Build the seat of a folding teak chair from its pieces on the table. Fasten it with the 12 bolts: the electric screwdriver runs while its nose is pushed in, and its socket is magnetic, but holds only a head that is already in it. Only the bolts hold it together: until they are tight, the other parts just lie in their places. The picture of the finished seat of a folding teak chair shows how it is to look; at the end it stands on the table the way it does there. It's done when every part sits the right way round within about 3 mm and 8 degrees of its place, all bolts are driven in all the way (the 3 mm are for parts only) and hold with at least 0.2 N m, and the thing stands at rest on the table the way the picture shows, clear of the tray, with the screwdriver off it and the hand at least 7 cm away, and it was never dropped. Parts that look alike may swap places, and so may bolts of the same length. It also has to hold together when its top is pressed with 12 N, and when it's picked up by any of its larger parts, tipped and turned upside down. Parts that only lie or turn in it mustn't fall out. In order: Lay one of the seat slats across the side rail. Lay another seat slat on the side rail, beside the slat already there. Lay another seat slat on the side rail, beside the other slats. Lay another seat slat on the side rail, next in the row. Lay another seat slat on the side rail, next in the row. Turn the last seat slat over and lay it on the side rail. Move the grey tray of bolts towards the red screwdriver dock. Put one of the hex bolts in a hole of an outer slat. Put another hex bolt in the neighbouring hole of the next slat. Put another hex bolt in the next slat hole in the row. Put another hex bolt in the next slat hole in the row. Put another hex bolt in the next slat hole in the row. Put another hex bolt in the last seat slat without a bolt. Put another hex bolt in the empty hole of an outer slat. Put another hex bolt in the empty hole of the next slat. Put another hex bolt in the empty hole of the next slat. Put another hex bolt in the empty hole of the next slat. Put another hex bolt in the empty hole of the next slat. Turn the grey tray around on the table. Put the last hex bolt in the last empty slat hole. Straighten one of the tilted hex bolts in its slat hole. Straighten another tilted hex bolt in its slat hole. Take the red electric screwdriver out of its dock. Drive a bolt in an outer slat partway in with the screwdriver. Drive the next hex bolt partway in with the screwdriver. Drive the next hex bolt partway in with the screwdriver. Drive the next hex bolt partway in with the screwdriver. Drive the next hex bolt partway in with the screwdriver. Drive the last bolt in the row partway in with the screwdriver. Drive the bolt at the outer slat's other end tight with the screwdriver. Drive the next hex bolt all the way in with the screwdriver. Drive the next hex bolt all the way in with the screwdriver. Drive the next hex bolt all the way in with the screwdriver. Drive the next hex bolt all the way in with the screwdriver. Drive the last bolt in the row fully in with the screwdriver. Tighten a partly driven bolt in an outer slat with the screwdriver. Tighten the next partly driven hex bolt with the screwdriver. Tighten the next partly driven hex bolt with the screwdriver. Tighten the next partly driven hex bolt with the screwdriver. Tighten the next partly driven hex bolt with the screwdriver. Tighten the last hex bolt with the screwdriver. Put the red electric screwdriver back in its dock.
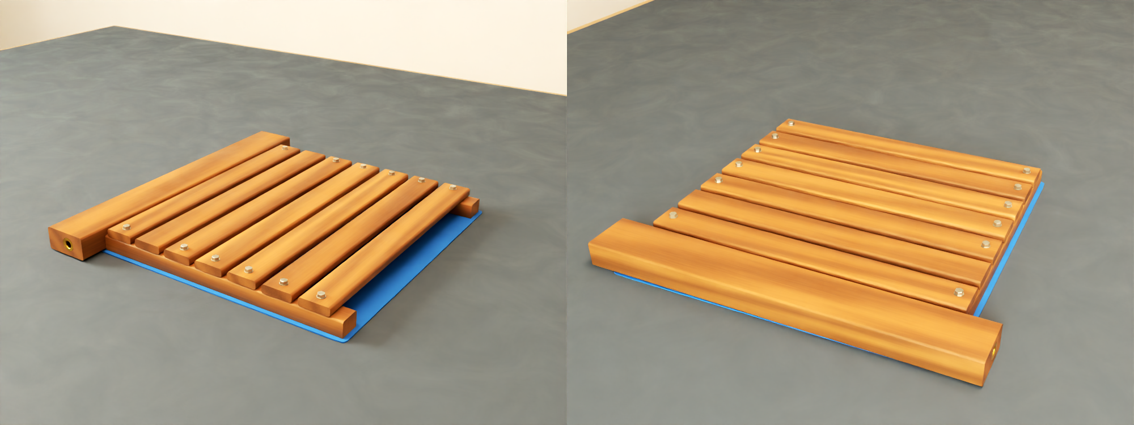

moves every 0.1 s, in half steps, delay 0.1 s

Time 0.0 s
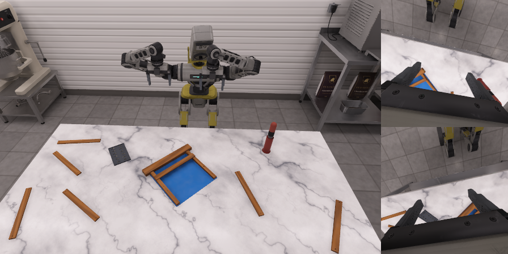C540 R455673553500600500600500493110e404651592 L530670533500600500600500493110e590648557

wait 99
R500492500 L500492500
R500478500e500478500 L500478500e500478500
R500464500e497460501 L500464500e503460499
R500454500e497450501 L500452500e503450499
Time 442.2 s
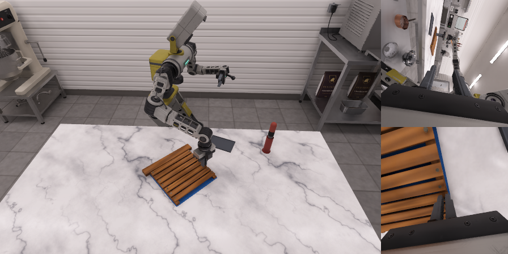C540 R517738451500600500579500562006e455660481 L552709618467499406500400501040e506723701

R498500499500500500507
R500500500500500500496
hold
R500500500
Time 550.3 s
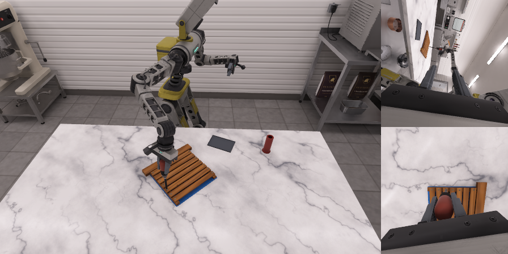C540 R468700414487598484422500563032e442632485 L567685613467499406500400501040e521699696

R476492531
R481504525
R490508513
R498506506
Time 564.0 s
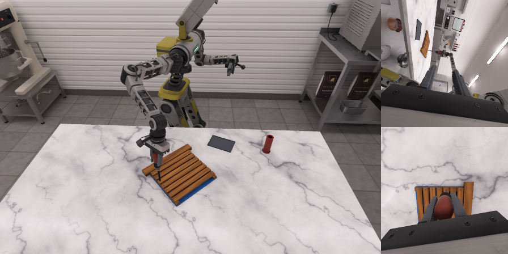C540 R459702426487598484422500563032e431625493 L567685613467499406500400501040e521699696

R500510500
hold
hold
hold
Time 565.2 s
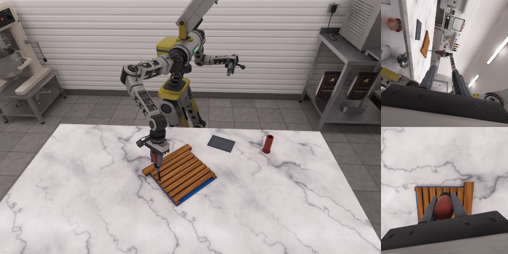C540 R459703426487598484422500563032e431625493 L567685613467499406500400501040e521699696

R500510500
hold
hold
hold
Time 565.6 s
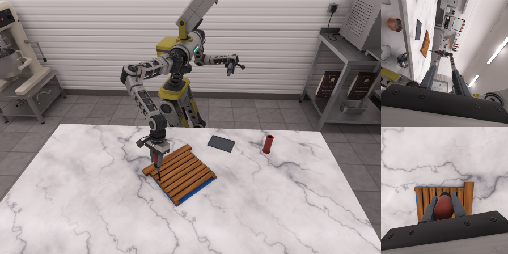C540 R459703426487598484422500563032e431625493 L567685613467499406500400501040e521699696

R500510500
hold
hold
hold
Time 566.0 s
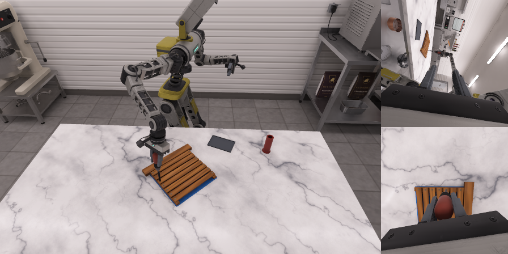C540 R459703426487598484422500563032e431625493 L567685613467499406500400501040e521699696

R500510500
hold
hold
hold
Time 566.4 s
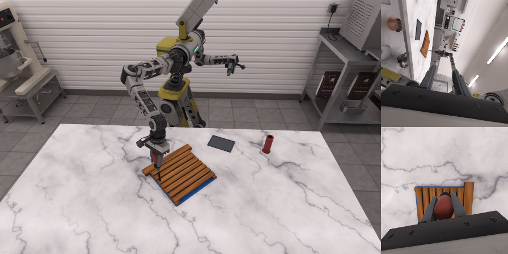C540 R459703426487598484422500563032e431625493 L567685613467499406500400501040e521699696

hold
R500510500
hold
hold
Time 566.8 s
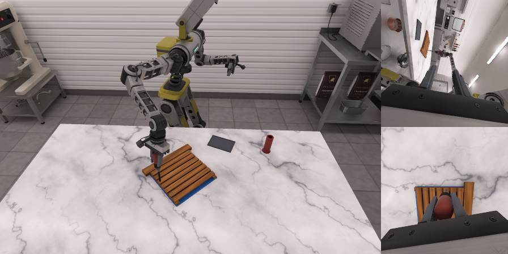C540 R459703426487598484422500563032e431625493 L567685613467499406500400501040e521699696

hold
hold
R500510500
hold
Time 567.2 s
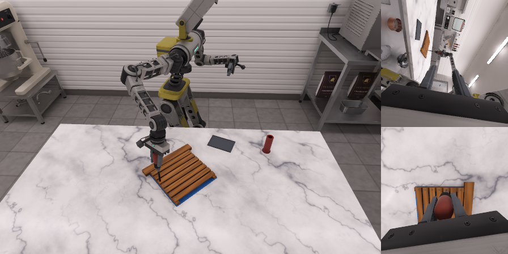C540 R459703426487598484422500563032e431625493 L567685613467499406500400501040e521699696

hold
hold
hold
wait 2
R500508500
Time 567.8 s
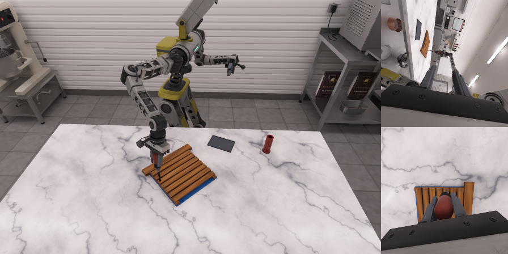C540 R459704426487598484422500563032e431625493 L567685613467499406500400501040e521699696

R500492500
R497478503
R486474518
R472472536
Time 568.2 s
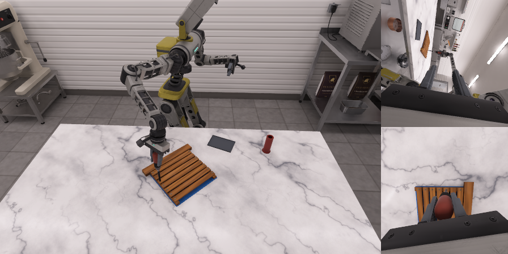C540 R459702426487598484422500563032e431625494 L567685613467499406500400501040e521699696

R462482549
R457494551
R469502537
R483508521
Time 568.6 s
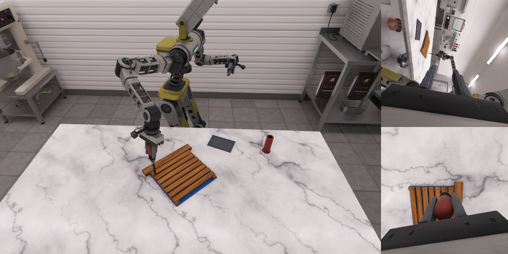C540 R451698436487598484422500563032e423619503 L567685613467499406500400501040e521699696

R494506508e493506506
hold
hold
hold
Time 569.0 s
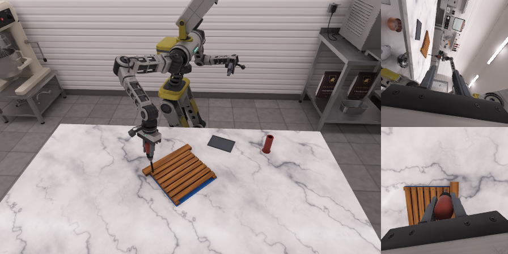C540 R449699438487598484422500563032e421619505 L567685613467499406500400501040e521699696

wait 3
R500500500
R498506499
R498508499
R500506500
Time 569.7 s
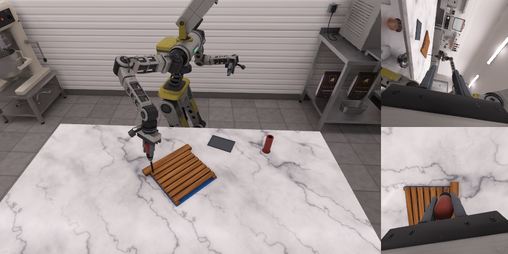C540 R449700438487598484422500563032e421620505 L567685613467499406500400501040e521699696

R502504501
R501504503
hold
hold
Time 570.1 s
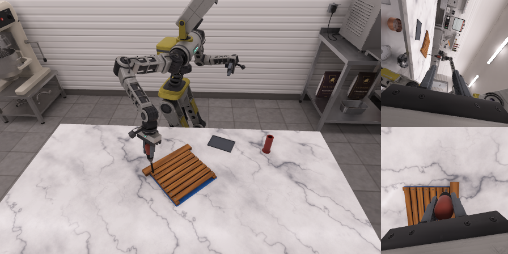C540 R449701438487598484422500563032e421620504 L567685613467499406500400501040e521699696

hold
hold
hold
hold
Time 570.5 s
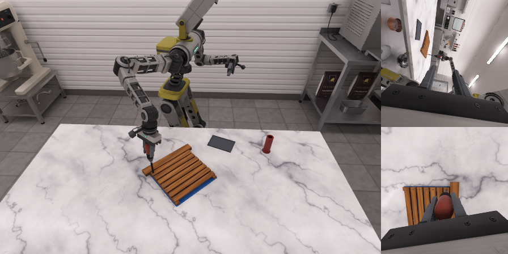C540 R449701438487598484422500563032e421620504 L567685613467499406500400501040e521699696

hold
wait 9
R501506503
hold
R500506500
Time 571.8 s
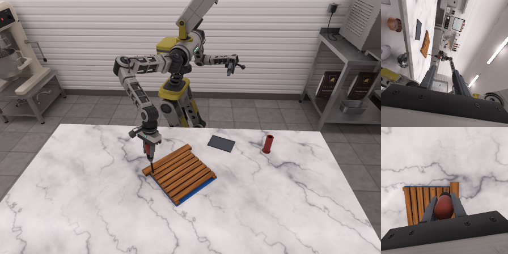C540 R449701439487598483422500563032e421620504 L567685613467499406500400501040e521699696

hold
R500506500
hold
R500508500
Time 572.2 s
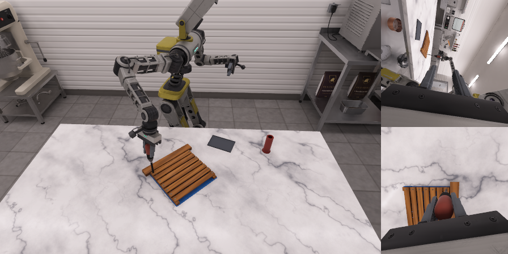C540 R449701439487598484422500563032e421620504 L567685613467499406500400501040e521699696

hold
hold
hold
hold
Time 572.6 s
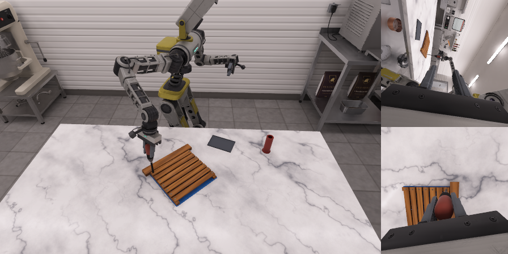C540 R449702439487598484422500563032e421620504 L567685613467499406500400501040e521699696

R500508500
hold
hold
hold
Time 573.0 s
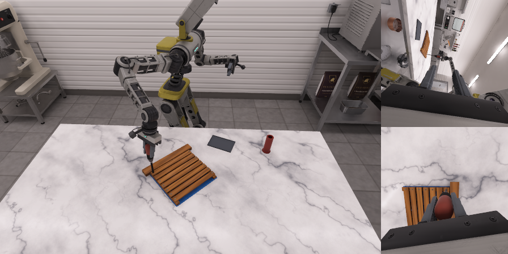C540 R449702439487598484422500563032e421620504 L567685613467499406500400501040e521699696

hold
hold
hold
hold
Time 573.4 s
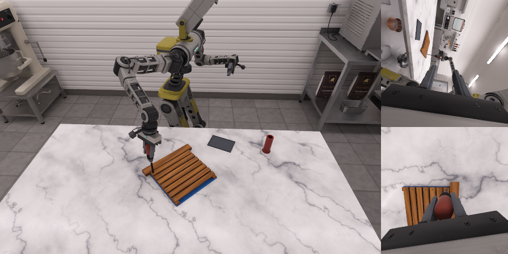C540 R449702439487598484422500563032e421620504 L567685613467499406500400501040e521699696

hold
hold
hold
hold
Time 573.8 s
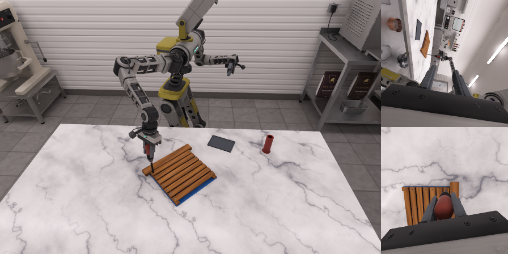C540 R449702439487598484422500563032e421620504 L567685613467499406500400501040e521699696

hold
hold
R500506500
hold
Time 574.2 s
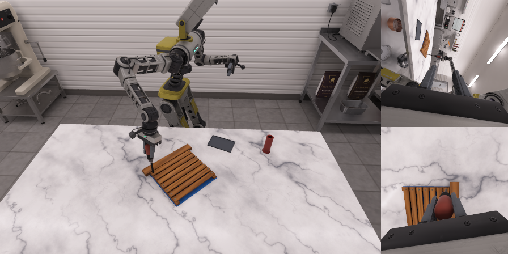C540 R449702439487598484422500563032e421620504 L567685613467499406500400501040e521699696

hold
R500506500
hold
hold
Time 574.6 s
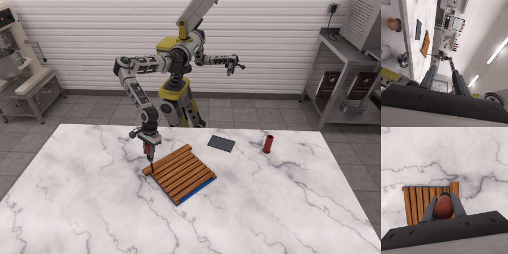C540 R449702439487598484422500563032e421620504 L567685613467499406500400501040e521699696

R501506498
hold
R500506500
hold
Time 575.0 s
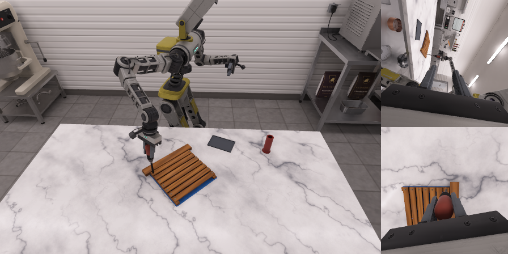C540 R449703439487598484422500563032e422620504 L567685613467499406500400501040e521699696

R500506500
hold
hold
hold
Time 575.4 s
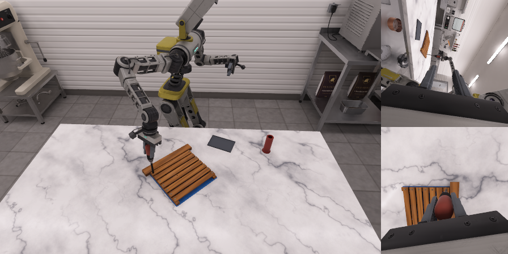C540 R449703439487598484422500563032e421620504 L567685613467499406500400501040e521699696

R500506500
hold
R500508500
hold
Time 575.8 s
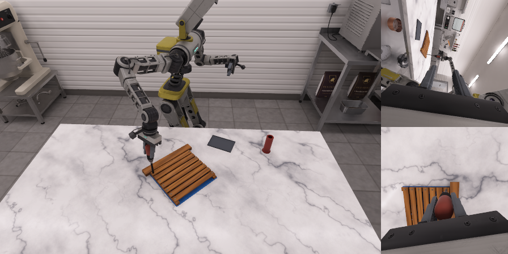C540 R449703439487598484422500563032e421620504 L567685613467499406500400501040e521699696

hold
hold
hold
hold
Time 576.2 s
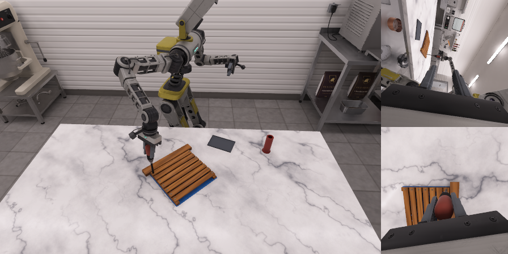C540 R449703439487598484422500563032e422620504 L567685613467499406500400501040e521699696

R500508500
hold
hold
hold
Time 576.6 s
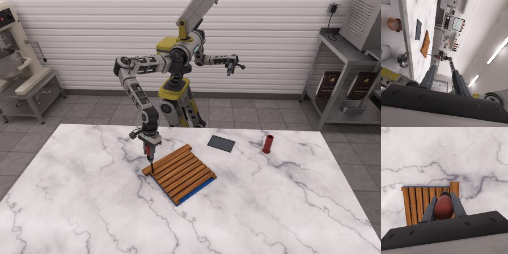C540 R449703439487598484422500563032e422620504 L567685613467499406500400501040e521699696

hold
hold
hold
R500508500
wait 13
R500498500
R498480499
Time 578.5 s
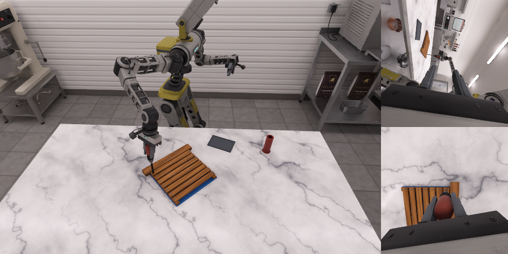C540 R449703439487598484422500563032e422620504 L567685613467499406500400501040e521699696

R505470504
R517460516
R540472534
R564490550
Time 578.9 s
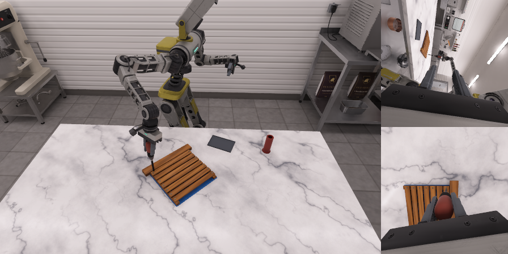C540 R450698440487598484422500563032e421618506 L567685613467499406500400501040e521699696

R578500558e507498494
R581500560
R581498560
R581498562
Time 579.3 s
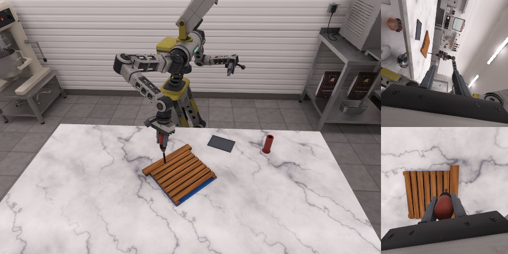C540 R466697452487598484422500563032e422616505 L567685613467499406500400501040e522700697

R580498563
R582498564e525520465
R577498560
R567498552
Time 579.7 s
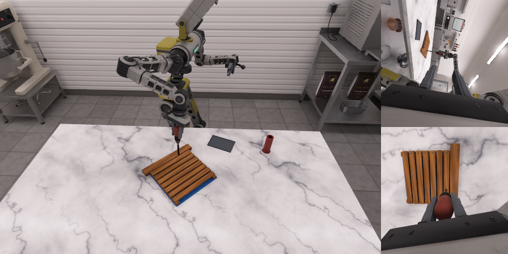C540 R484696466487598484422500563032e428618498 L567685613467499406500400501040e522699697

R549502540
R529508523
R512514512
R504516506
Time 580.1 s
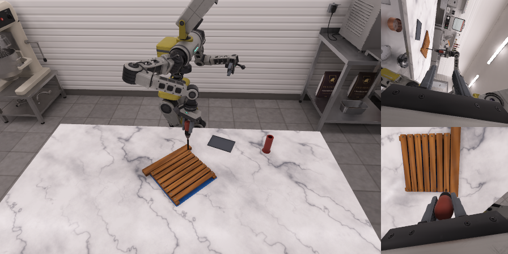C540 R495697475487598484422500563032e434622492 L567685613467499406500400501040e521699696

R501512503
R500504500
hold
hold
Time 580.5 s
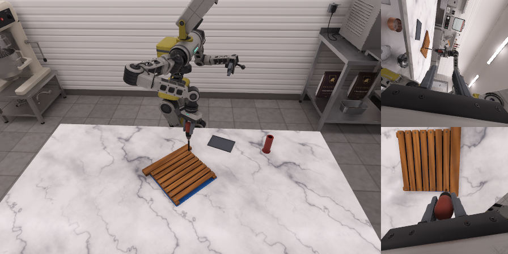C540 R496700476487598484422500563032e435623491 L567685613467499406500400501040e521699696

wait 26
R500500500
R502504501
R502508501
hold
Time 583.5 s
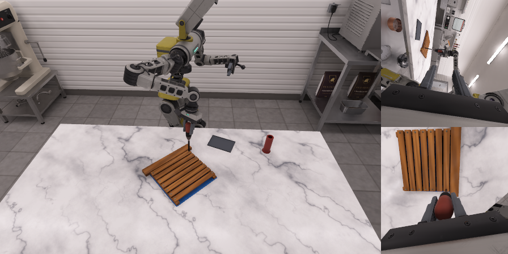C540 R496701476487598484422500563032e435623491 L567685613467499406500400501040e521699696

R500502500
R500500500
hold
hold
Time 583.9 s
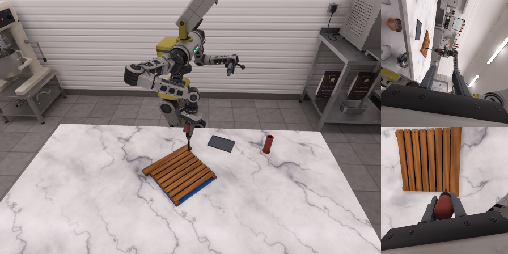C540 R496701476487598484422500563032e436623490 L567685613467499406500400501040e521699696

hold
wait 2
R500504500
hold
R500506500
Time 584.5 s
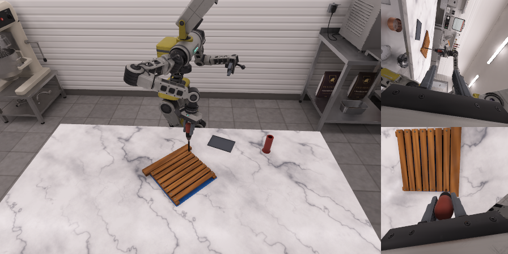C540 R496701476487598484422500563032e436623490 L567685613467499406500400501040e521699696

hold
R500506500
hold
hold
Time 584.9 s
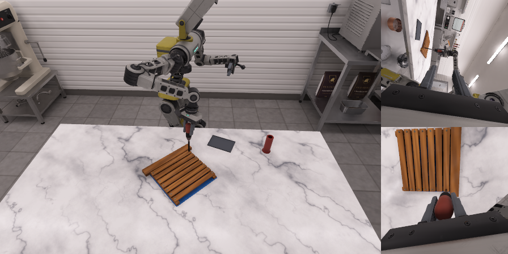C540 R496702476487598484422500563032e436623490 L567685613467499406500400501040e521699696

R500506500
hold
R500504500
hold
